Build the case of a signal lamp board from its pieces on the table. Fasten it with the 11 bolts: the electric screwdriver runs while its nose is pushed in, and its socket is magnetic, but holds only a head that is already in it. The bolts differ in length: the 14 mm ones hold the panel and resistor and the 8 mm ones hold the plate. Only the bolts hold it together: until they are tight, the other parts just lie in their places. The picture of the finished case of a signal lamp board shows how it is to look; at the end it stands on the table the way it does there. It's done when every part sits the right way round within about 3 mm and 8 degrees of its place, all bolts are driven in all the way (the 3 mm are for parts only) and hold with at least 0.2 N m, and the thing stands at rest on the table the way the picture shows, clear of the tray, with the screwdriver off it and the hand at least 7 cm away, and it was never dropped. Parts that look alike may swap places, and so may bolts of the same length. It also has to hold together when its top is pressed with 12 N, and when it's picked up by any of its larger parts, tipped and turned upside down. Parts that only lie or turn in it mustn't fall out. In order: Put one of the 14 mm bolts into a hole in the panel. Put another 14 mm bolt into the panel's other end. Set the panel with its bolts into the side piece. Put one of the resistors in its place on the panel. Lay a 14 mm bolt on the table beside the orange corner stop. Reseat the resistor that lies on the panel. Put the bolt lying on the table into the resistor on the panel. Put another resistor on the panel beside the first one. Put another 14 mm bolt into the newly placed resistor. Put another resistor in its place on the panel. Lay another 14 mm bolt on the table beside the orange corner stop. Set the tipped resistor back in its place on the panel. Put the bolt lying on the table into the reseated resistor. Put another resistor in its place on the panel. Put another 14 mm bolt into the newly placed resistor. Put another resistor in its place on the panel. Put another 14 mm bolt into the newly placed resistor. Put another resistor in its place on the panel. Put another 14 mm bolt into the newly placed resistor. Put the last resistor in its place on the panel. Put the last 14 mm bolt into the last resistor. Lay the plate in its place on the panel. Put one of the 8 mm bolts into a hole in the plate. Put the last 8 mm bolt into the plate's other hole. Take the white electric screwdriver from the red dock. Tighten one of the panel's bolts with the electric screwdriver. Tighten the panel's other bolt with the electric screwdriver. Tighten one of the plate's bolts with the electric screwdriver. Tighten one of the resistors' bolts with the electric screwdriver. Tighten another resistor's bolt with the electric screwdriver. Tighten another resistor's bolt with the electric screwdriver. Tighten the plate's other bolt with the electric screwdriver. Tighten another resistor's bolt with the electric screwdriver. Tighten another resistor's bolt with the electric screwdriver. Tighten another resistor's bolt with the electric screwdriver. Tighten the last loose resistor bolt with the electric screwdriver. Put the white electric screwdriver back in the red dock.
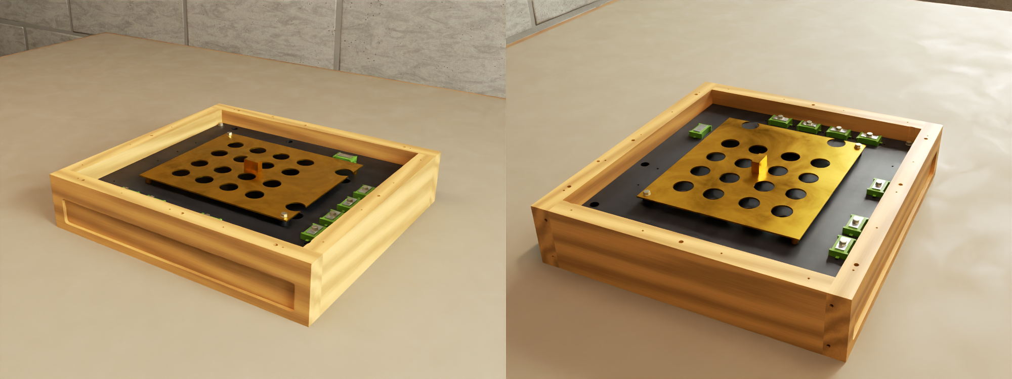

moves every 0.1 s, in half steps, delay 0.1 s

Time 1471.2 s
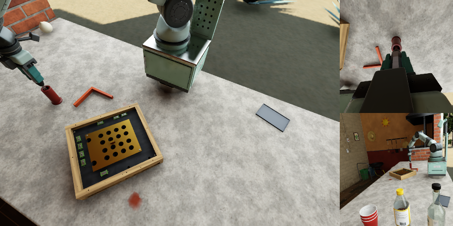C557 R371625364499600499407499537029e435519387

R500514500
hold
hold
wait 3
R500502500
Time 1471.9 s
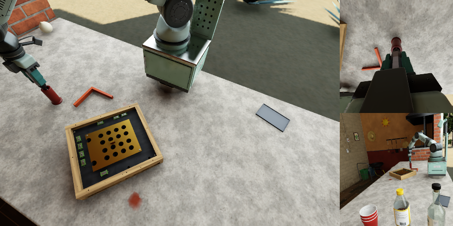C557 R371628364499600499407499537029e434521387

R500506500
R500508500
R500508500
R500508500
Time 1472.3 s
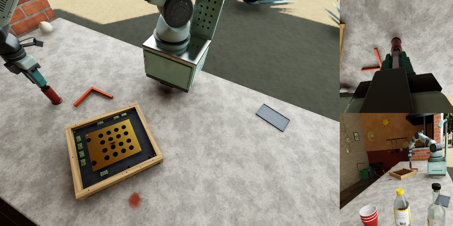C557 R371629364499600499407499537029e434522387

R500506500
R500506500
R500506500
R500506500
